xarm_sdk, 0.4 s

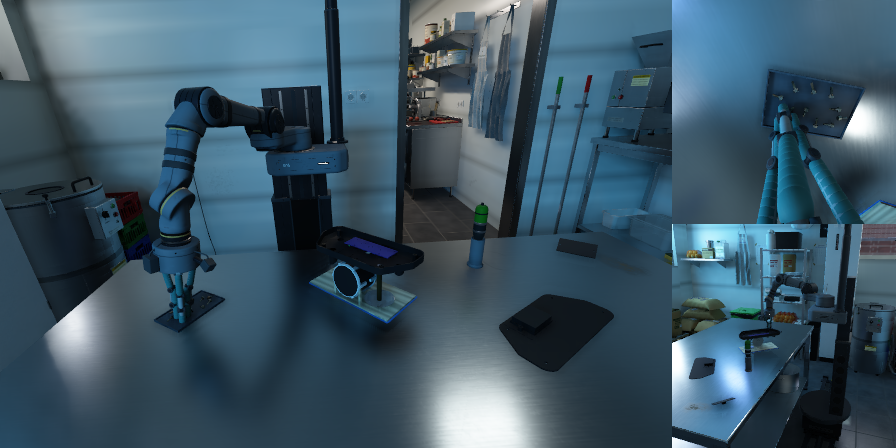R 608 -272 19, 5 -13 -99, -93 -36 0, 12. Base. Camera 1294 107 512, -93 3 -37, 5 100 -5
arm.set_servo_cartesian([607.6, -272.2, 18.5, -180.0, -8.2, -69.1])
arm.set_gripper_position(78)
base.move(0.0, 0.0, 0.0)

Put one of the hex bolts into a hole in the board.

arm.set_servo_cartesian([606.9, -269.8, 36.6, -180.2, -7.5, -68.1])
arm.set_gripper_position(49)
base.move(0.0, 0.2, 0.0)
